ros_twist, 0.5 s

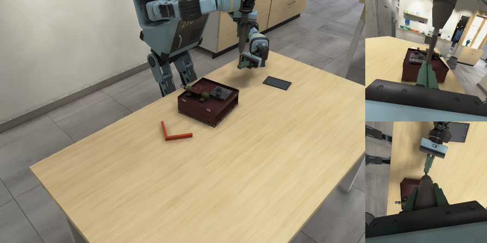R 460 -11 1109, 1 0 -100, 87 49 0, 36. L 460 -1 923, -2 -100 -4, -100 2 1, 2. Base. Camera 1332 -1324 1768, -55 55 -62, 71 70 0

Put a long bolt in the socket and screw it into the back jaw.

right_twist: {linear: {x: 0.001, y: 0.000, z: -0.012}, angular: {x: 0.00, y: 0.00, z: 0.00}}
right_gripper: {position: 0.000}
left_twist: {linear: {x: 0.000, y: 0.000, z: 0.000}, angular: {x: 0.00, y: 0.00, z: 0.00}}
left_gripper: {position: 0.000}
cmd_vel: {linear: {x: 0.000, y: 0.000}, angular: {z: 0.000}}
